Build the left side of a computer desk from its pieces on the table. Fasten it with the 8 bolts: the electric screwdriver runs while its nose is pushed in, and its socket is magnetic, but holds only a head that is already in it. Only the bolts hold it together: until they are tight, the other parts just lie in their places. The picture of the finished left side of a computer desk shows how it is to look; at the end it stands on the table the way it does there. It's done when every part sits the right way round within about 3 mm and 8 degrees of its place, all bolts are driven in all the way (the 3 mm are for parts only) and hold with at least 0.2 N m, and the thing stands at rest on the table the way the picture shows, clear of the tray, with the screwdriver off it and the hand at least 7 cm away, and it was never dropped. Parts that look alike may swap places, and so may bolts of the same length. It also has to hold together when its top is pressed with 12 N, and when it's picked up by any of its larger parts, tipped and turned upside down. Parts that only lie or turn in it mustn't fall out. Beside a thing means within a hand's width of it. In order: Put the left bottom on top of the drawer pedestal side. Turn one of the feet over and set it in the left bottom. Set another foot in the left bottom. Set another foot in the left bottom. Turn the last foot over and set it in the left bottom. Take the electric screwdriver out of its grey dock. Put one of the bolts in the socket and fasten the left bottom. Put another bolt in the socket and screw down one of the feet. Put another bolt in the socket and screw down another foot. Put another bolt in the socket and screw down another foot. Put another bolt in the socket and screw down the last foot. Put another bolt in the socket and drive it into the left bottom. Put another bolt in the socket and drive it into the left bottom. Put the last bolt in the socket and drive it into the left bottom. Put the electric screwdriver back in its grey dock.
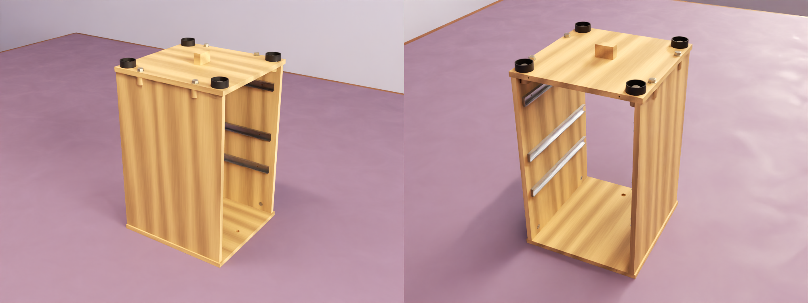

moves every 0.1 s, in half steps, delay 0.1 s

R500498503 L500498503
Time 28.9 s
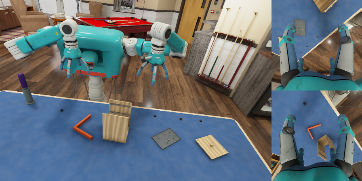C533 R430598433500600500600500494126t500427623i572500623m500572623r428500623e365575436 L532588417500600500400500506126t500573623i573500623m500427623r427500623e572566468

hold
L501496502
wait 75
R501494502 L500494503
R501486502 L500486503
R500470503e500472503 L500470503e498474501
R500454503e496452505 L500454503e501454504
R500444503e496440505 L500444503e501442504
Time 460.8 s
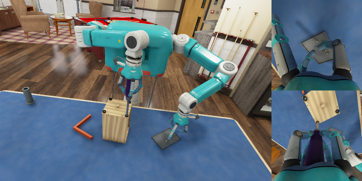C533 R505591383496600498599504516025t500481623i518500623m500519622r481500623e450550428 L579662400499600500576500436012t500512611i597500608m500487611r404500608e634581437

R498508501i471497482r531497480
R499510498i471497482r531497480
R500512500501500502500i471497482r531497480
R500512500i471497482r531497480
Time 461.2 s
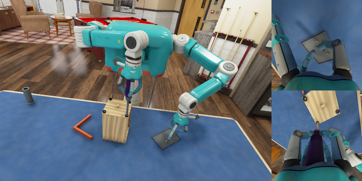C533 R504591383497600498599504516025t500481623i518500623m500519622r481500623e450550428 L579662400499600500576500436012t500512611i597500608m500487611r404500608e634581437

R500514497505500504500i471497482r531497480
R504514495506500505500i471497482r531497480
R505514494506500505500i471497482r531497480 L500498500
R504516495506500505500i471497482r531497480
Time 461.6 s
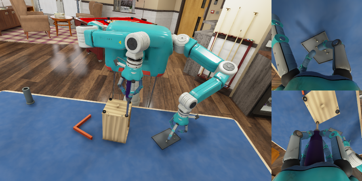C533 R505592382494600500598506516025t500481623i518500623m500519622r481500623e454550428 L579662400499600500576500436012t500512611i597500608m500487611r404500608e634581437

R503516493506500505500i471497482r531497480
R504516492506500505500i471497482r531497480
R504516495507500507500t500520489r530500482
R502516496506500505500
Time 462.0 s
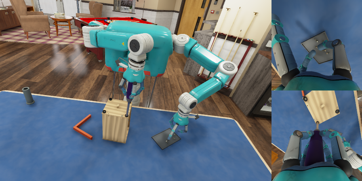C533 R506592381491600504598508517025t500481623i518500623m500519622r481500623e461550430 L579662400499600500576500436012t500512611i597500608m500487611r404500608e634581437

hold
R498516501
R498518501
hold
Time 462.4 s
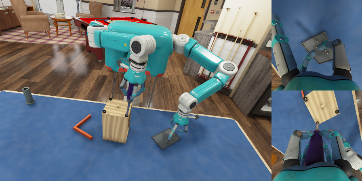C533 R506592381490599506598509517025t500481623i518500623m500519622r481500623e463550430 L579662400499600500576500436012t500512611i597500608m500487611r404500608e634581437

hold
hold
hold
hold
